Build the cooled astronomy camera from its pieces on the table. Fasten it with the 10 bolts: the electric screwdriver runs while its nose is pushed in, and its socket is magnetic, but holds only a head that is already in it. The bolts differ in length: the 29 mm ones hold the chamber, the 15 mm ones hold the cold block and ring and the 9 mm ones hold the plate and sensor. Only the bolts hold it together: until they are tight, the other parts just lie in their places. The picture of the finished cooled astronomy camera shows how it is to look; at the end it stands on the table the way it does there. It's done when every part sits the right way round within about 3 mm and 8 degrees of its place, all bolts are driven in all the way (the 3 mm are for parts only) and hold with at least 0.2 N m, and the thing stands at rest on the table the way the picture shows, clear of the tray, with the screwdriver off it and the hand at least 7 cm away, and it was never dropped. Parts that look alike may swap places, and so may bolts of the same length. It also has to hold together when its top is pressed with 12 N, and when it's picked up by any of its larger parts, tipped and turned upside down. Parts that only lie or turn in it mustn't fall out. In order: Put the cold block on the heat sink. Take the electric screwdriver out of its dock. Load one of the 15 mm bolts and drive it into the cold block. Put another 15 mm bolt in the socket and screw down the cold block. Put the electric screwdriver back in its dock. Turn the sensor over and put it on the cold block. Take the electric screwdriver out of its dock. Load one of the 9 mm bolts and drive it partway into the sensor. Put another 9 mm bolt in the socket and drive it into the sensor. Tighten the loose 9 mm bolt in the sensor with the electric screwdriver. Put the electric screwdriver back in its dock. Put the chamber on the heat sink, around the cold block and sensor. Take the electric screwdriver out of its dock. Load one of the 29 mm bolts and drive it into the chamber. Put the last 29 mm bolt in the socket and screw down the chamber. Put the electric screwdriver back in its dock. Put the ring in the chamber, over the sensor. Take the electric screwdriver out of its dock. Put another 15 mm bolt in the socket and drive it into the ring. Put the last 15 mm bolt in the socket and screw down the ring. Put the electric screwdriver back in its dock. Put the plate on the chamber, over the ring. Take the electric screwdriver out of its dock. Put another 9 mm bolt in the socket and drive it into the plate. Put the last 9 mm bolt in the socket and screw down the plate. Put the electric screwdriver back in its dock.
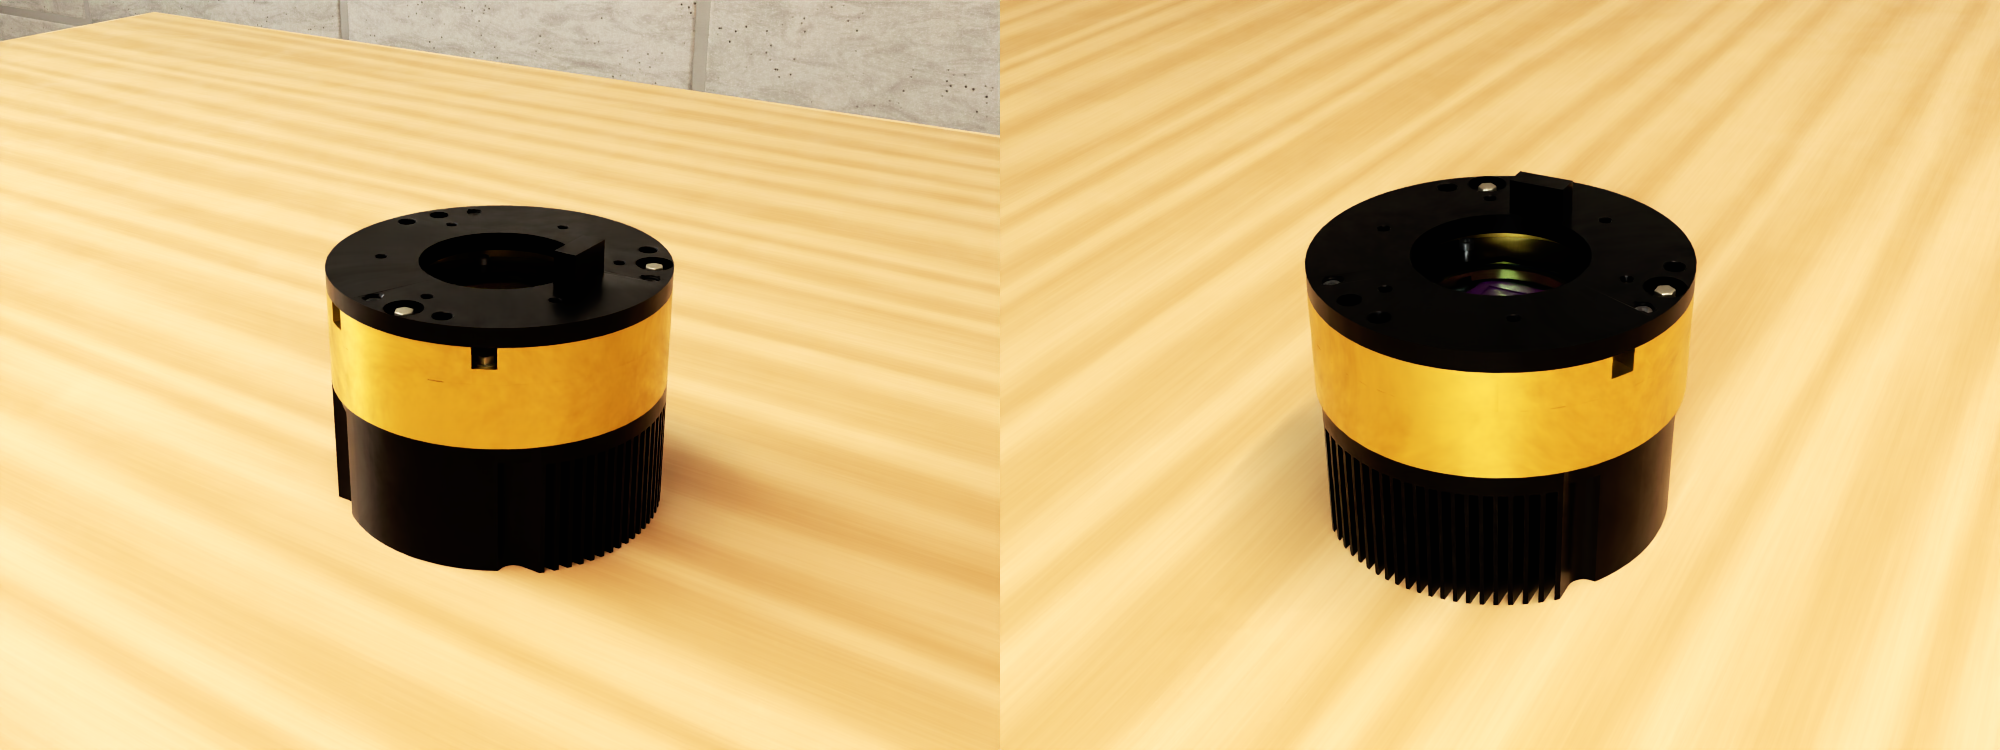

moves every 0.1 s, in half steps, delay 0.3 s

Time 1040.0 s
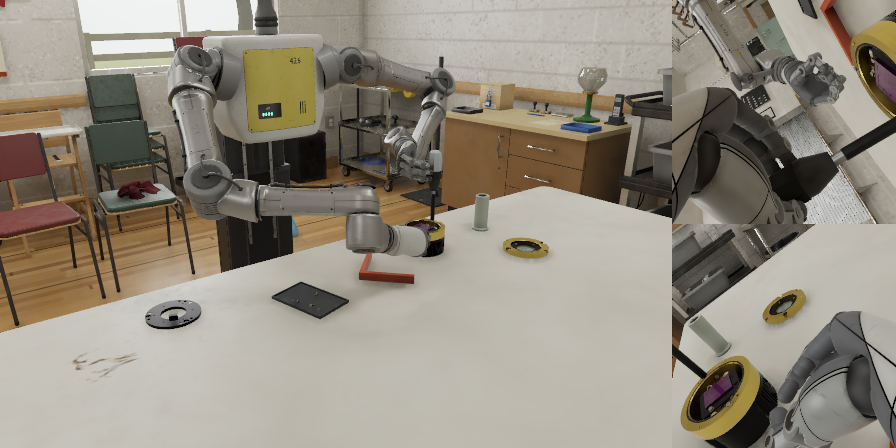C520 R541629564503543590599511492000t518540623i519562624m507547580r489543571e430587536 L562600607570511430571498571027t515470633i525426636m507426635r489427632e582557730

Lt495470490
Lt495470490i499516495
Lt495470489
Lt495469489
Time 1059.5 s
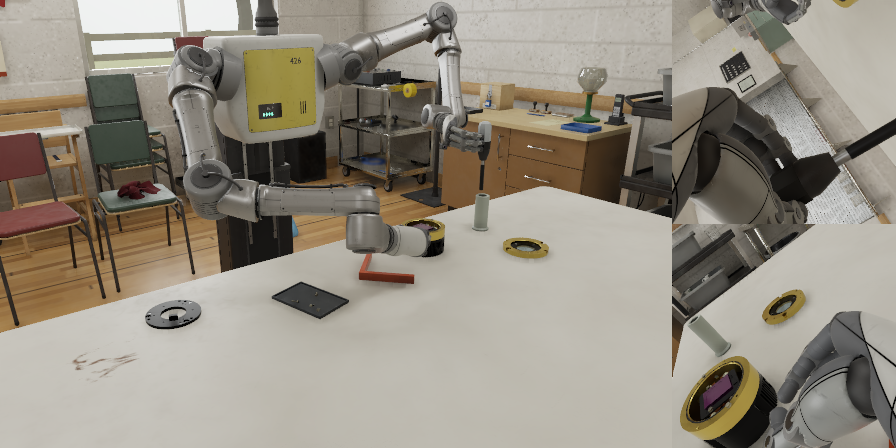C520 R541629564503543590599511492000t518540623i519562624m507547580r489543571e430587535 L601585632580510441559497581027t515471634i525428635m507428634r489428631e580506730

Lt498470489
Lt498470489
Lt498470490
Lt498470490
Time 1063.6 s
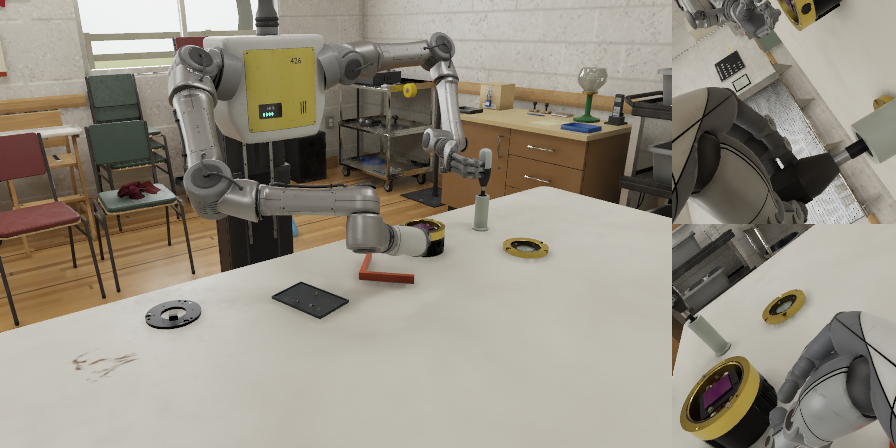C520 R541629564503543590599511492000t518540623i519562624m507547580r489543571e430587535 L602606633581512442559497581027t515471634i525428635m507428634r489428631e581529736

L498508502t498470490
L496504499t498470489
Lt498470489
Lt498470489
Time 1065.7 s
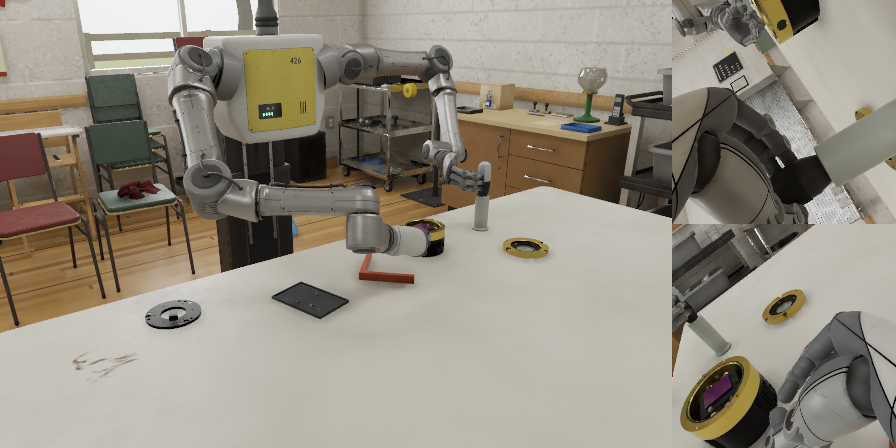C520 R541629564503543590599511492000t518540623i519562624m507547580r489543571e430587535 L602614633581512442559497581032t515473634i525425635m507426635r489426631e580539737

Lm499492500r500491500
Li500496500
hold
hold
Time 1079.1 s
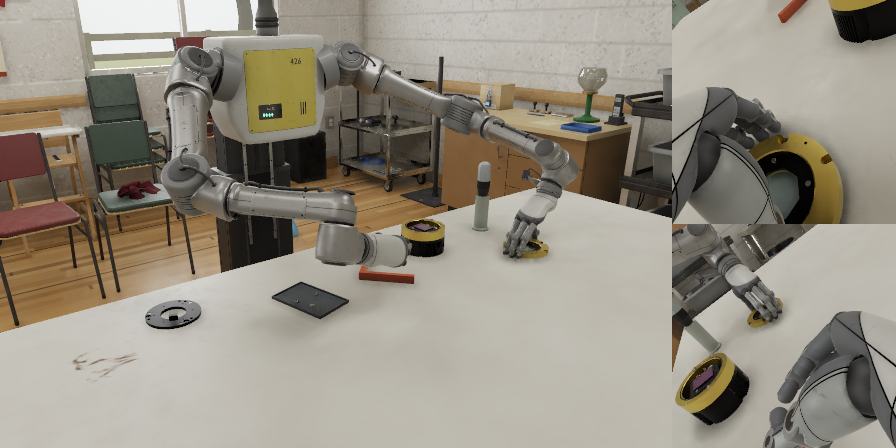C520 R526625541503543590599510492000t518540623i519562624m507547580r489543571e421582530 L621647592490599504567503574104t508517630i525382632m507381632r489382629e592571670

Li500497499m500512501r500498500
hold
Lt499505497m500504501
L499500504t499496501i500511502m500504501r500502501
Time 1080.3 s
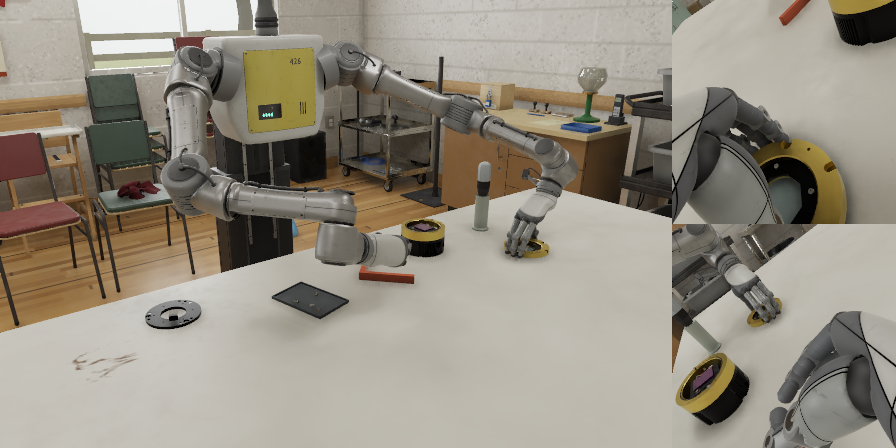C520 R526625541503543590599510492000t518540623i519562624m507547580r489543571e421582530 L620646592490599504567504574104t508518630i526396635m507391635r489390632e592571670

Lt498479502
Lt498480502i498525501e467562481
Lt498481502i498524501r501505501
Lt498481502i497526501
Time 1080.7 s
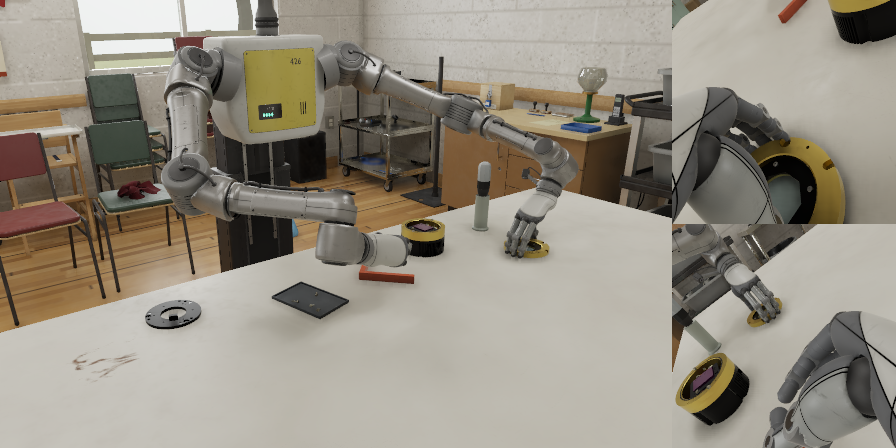C520 R526624541503543590599510492000t518540623i519562624m507547580r489543571e421582530 L621646592491599505567503574104t508515631i526394634m507389634r488389632e592571671

L498500502t497481502m500521500r501506501
Lt497481502
Lt497481502i497526501
Lt497481502
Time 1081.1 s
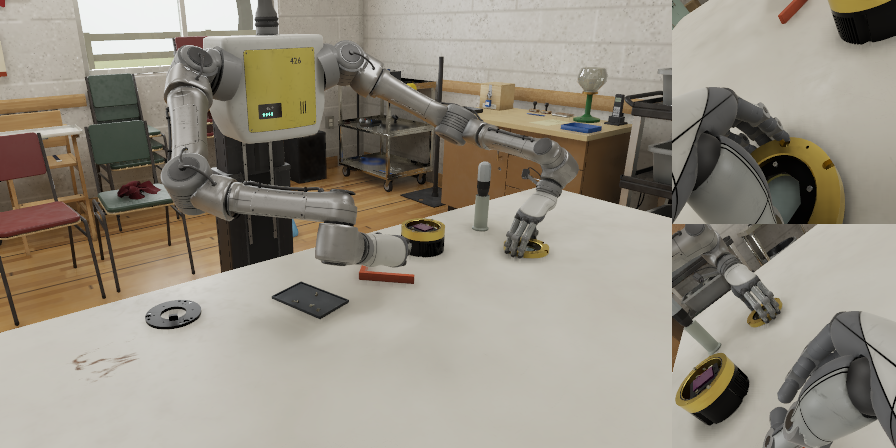C520 R526624541503543590599510492000t518540623i519562624m507547580r489543571e421582530 L621646592491599504567503574104t508515631i527395634m507389634r488389631e588578670

R498498502 L498498502t497481502
R495496503 L497494504t497482501
R493496505 L499486504t496482501
R493496507 L500474500t496482501
R493498507 L494458499500498500500t496482501
R493498507 L486448500500496500500t496482502i496525500
L475444502500492500500t496481502m500519500
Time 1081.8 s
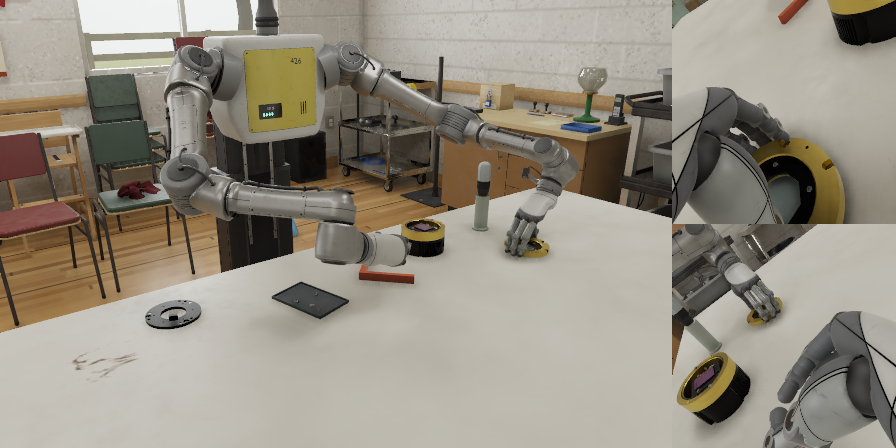C520 R526624541503543590599510492000t518540623i519562624m507547580r489543571e420582530 L621644593491599505567503574104t508516630i527396635m507390635r489391632e588578670

L461442502500486500500t496481502
R498496502 L443446505500480500500t496481503i497523501
L426450505498476500500t496481503r502504501
L416454505498472502500t495481502
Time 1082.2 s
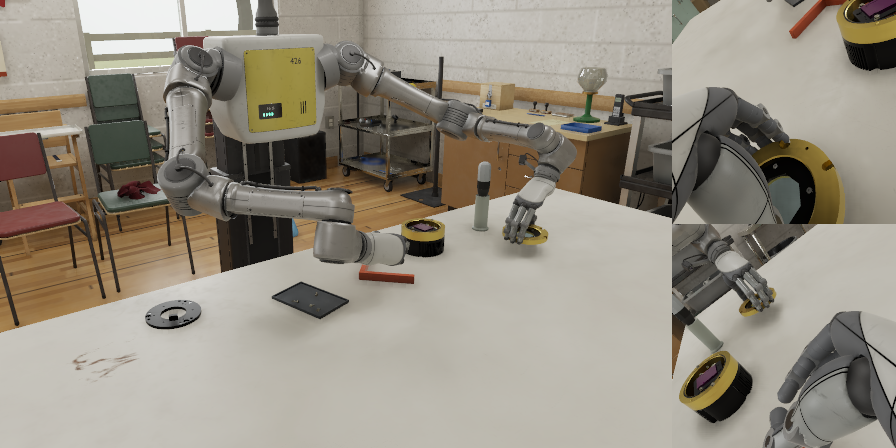C520 R525624542503543590599510492000t518540623i519562624m507547580r489543571e419582530 L617635593491599505563502577104t508517630i526397635m507391635r489391632e589576676

L412460505500470502500t495481502m501517500e492498564
L412466505500470502500t495480502i497522500r501503500
L412472505500470502500t495481502i497523500
L412476505498470502500t495481502
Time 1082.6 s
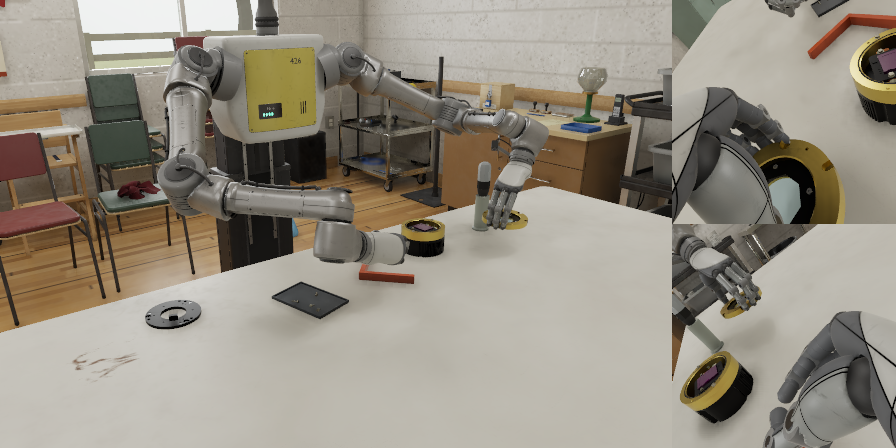C520 R525624542503542590599510492000t518540623i519562624m507547580r489543571e419582530 L600624593490599503545502589104t508517630i526397635m507391635r490391632e588575695

L410482504498468502500t495481502r500504501
L408488506500468502500t495481502
L408494506500468502500t495482502
L410500504500468502500t495482502e457564503
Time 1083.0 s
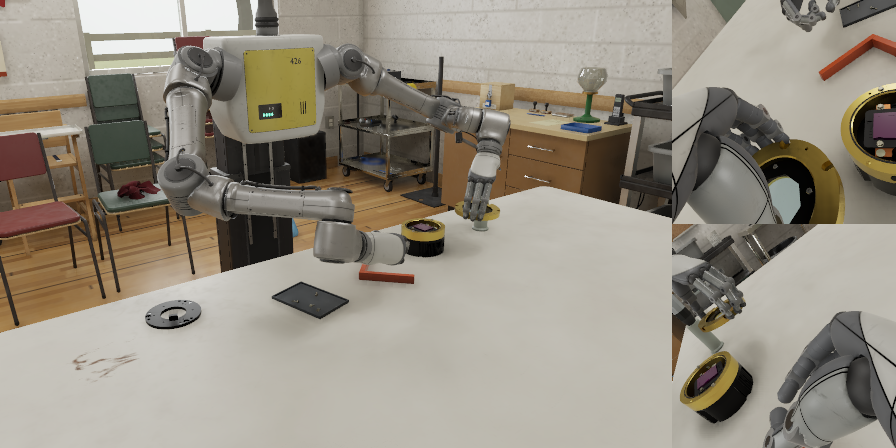C520 R525624542503542591599510492000t518540623i519562624m507547580r489543571e419582530 L582620594490599500523502597104t508517630i526397635m507391635r490391632e585578705

L413506503500468502500t495482502
L421510502500472500500t495482502
L433518502500478500500t494482502
L451522503500484500500t494482502
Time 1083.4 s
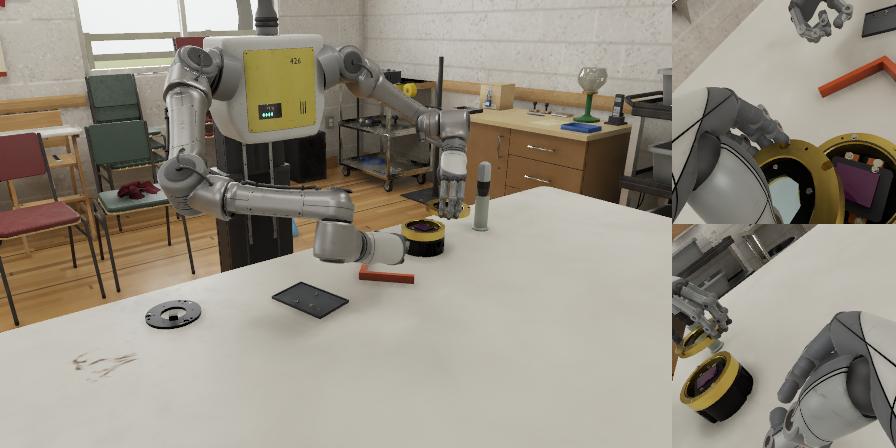C520 R525624542503543590599510492000t518540623i519562624m507547580r489543571e419582530 L563620595489599497499503600104t508517630i526398635m507392635r489391632e576590707

L467524503500490500500t494482502
L482520501t494482502
L492516501t494482502
Lt494482502
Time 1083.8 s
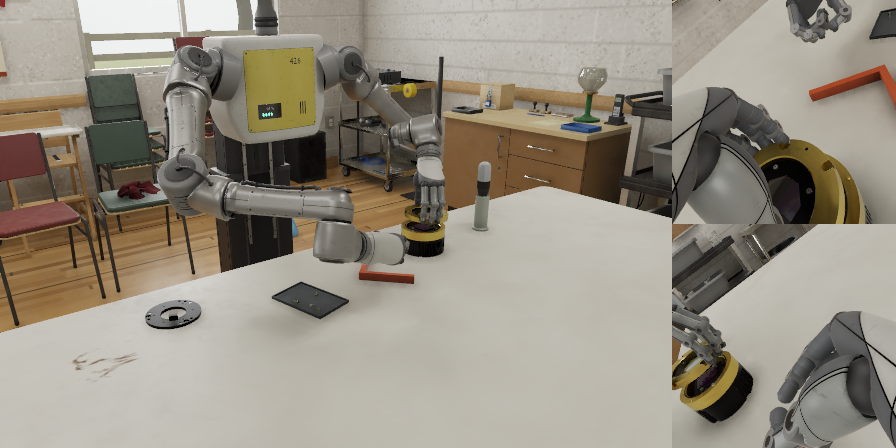C520 R525624542503543590599510492000t518540623i519562624m507547580r489543571e419582530 L553624595489599495486503599104t508517630i526398635m507392635r489391632e568599706

L498500500t494482502
Lt494482502
Lt494482502
Lt494482502
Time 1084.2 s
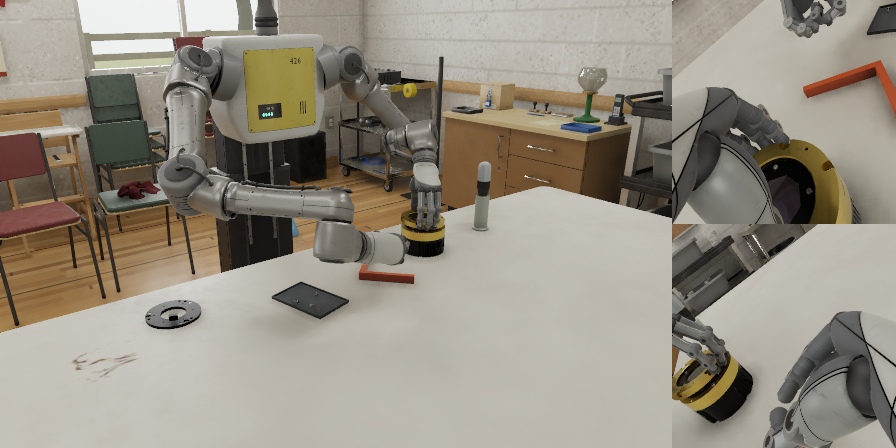C520 R525624542503543590599510492000t518540623i519562624m507547580r489543571e419582530 L551627595489599495486503599104t508517630i526398635m507392635r489391632e565602707

Lt494482502
Lt494482502
Lt494482502
Lt494482502
Lt494482502
Lt494482502
Lt494482502
Lt494482502
Lt494482502
Lt494482502
Lt494482502
Lt494482502
Lt494482502
Lt494482502
Lt494482502i497523500
Lt494482502
Lt494482502
Lt494482502
Lt494482502
Lt494482502
Lt494482502
Lt494482502
Lt494482502i498524500r501505501
Lt494482502
Lt494482502
Lt494482502r500504501
Lt494482502
Lt494482502
Lt494482502
Lt494482502
Lt494482502
Lt494482502
Lt494482502
Lt494482502
Lt494482502
Lt494482502
Lt494482502
Lt494482502
Lt494482502
Lt495482502
Lt495482502
Lt495482502
Lt495482502
L498498502500498498500t495482502
L498498500501498494500t495482502
L499500496499498492500t495482502
L497502493498498490500t495482502
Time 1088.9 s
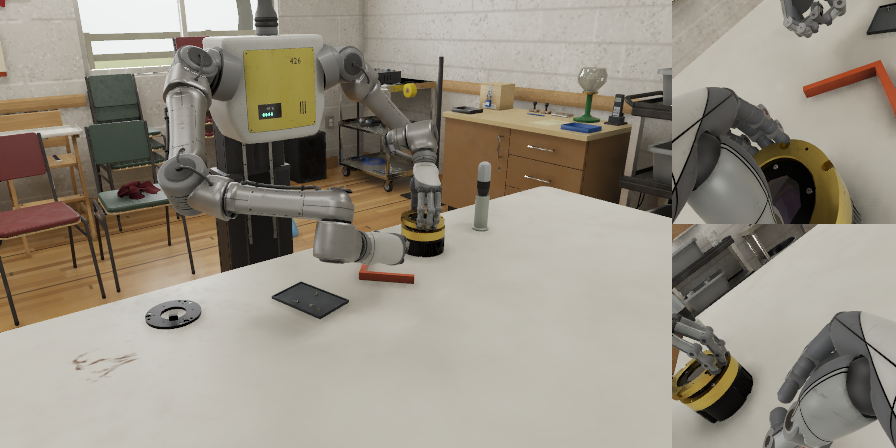C520 R525624542503543590599510492000t518540623i519562624m507547580r489543571e419582530 L551627595489599495486503599104t508517630i526398635m507392635r489391632e565602707

L497504495497498491500t495482502
L496504499499498494500t495482502
Lt495482502
L498500502t495482502
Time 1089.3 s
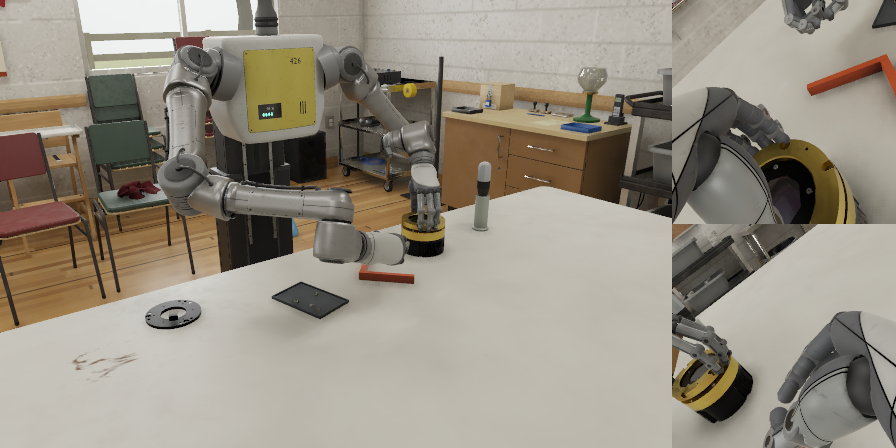C520 R525624542503543590599510492000t518540623i519562624m507547580r489543571e419582530 L552628594496600494484505599104t508517630i526398635m507392635r489391632e563604705

Lt495482502
Lt495482502
Lt495482502
Lt495482502
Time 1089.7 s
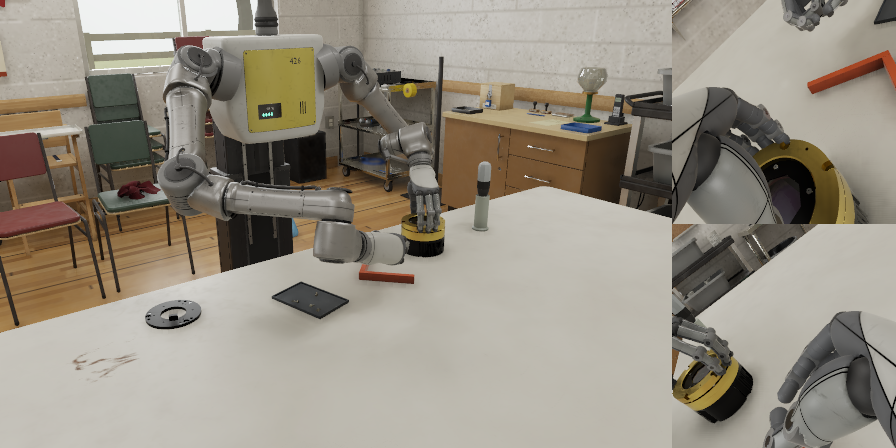C520 R525624542503543590599510492000t518540623i519562624m507547580r489543571e419582530 L551629594497600494484505598104t508517630i526398635m507392635r489391632e562605705

Lt495482502
Lt495482502
Lt495482502
Lt495482502r501504501
Lt495482502
Lt495482502
Lt495482502
Lt495482502r500503501
Lt495482502
Lt495482502
Lt495482502
Lt495482502
Lt495482502
Lt495482502
Lt495482502
Lt495482502
Lt495482502
Lt495482502
Lt495482502
Lt496482502
Lt496482502
Lt496482502
Lt496482502
Lt496482502
Lt496482502
Lt496482502
Lt496482502
Lt496482502
Lt496482502
Lt496482502
Lt496482502
Lt496482502
Lt496482502
Lt496482502
Lt496482502
Lt496482502
Lt496482502
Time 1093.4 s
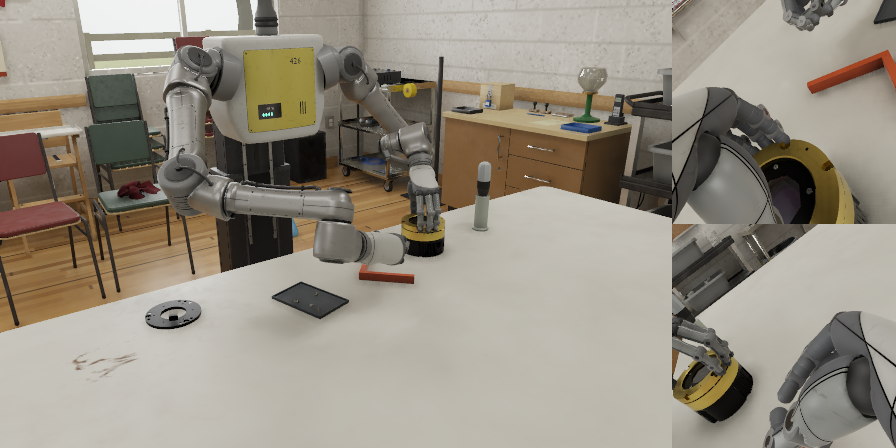C520 R525624542503543590599510492000t518540623i519562624m507547580r489543571e419582530 L551629594497600494484505599104t508517630i526398635m508392635r490391633e562605705

L498498500498502500500t496482502
Lt496482502
L498500502t496482502
L498500502t496482502
L498500502t496482502
Lt496482502i497523500
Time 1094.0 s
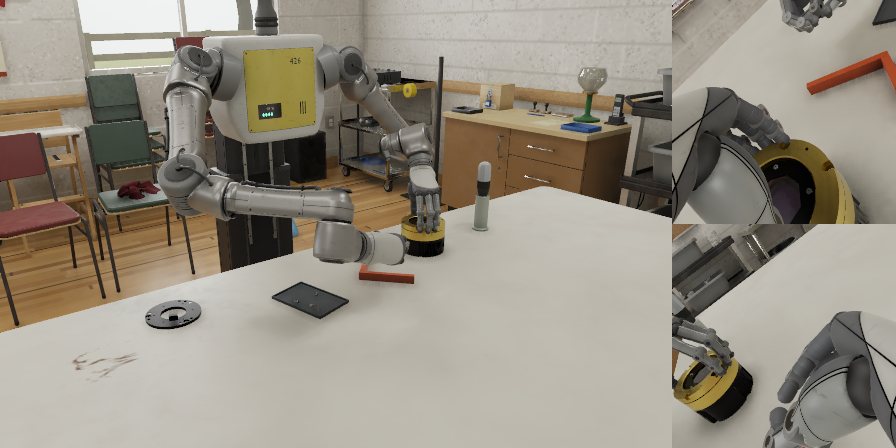C520 R525624542503543590599510492000t518540623i519562624m507547580r489543571e419582530 L551629594497600494484506599104t508517630i526398635m508392635r490391633e562605706

Lt496482502
Lt496483502
Lt496483502
Lt496483502
Lt496482502
Lt496482502
Lt496483502
Lt496483502
Lt496483502
Lt496483502
Lt496483502
Lt496483502
Lt496483502
Lt496483502
Lt496483502
Lt496483502
Lt496483502
Lt496483502
Lt496483502
Lt496483502
Lt496483502
Lt496483502
Lt496483502
Lt496483502
Lt496483502
Lt496483502
Lt496483502
Lt496483502
Lt496483502
Lt496483502
Lt496483502
Lt496483502
Lt496483502
Lt496483502
Lt496483502
Lt496483502
Lt496483502
Lt496483502
Lt496483502
Lt496486502i497520501m501515500r500502500
Lt497489501i498517501m501513500r500501500
L498500502t498493501i498511501m500509500
Lt500498500i500503500m500502500r500501500
Lt500501500i500499500m500499500r500499500
Li500499500m500499500
Lt500501499i500499500m500499500r500498499
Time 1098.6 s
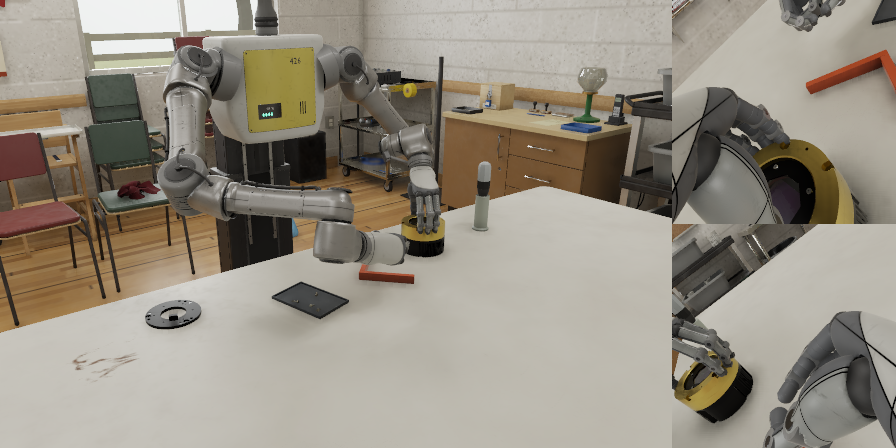C520 R525624542503543590599510492000t518540623i519562624m507547580r489543571e419582530 L551630594497600493485506599104t508517629i526398635m508391635r489391633e562605706

Li500499500m500499500
Lt500503498i500497500m500496500r500496498
Li500496500
Li499497500m500496499r500498499
Lt500499500i499499501m499497498r500498499
Lt500501499i499491497m499495496r500495497
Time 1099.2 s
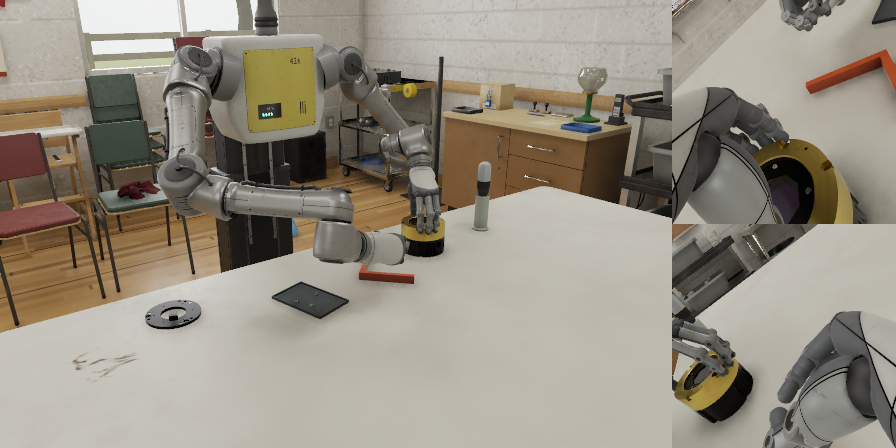C520 R525624542503543590599510492000t518540623i519562624m507547580r489543571e419582530 L551630594497600493484506599104t508521627i526393635m508387635r489387631e562605706

Lt500503499i499487494m499493496r500492496
Lt500503499
Lt500501500
Lm500499499r499498499
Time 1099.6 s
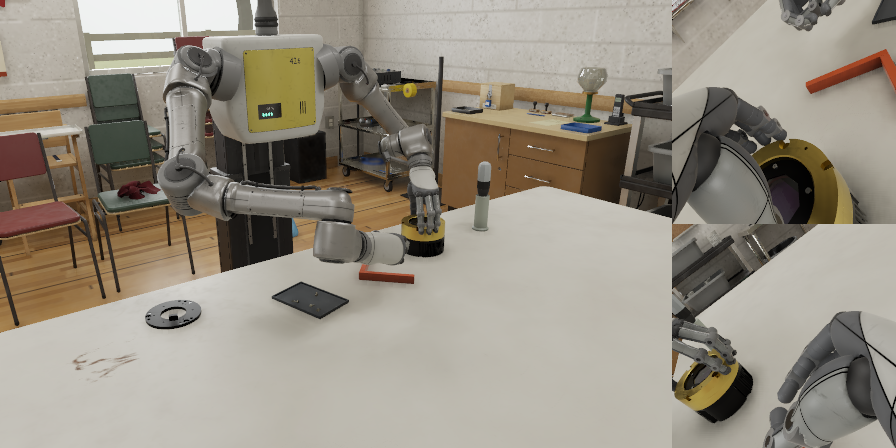C520 R525624542503543590599510492000t518540623i519562624m507547580r489543571e419582530 L551630594497600493484506599104t507522627i525384633m507381631r489381628e562605706

Lt500499500
Lt500498501
Lt500498501
L498494500t500498501
L498486502
L498476502
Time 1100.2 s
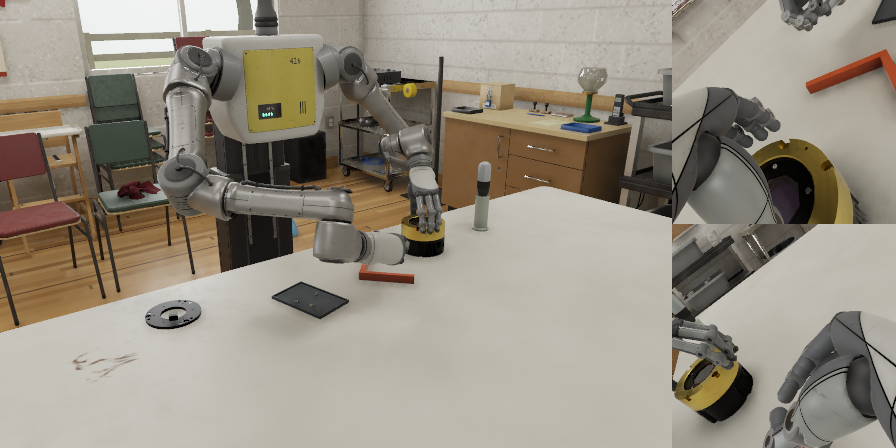C520 R525624542503543590599510492000t518540623i519562624m507547580r489543571e419582530 L551630594497600493484506599104t507522627i525378629m507378629r488377626e562605706

L498466500
L498462500
L498468502
L500476502
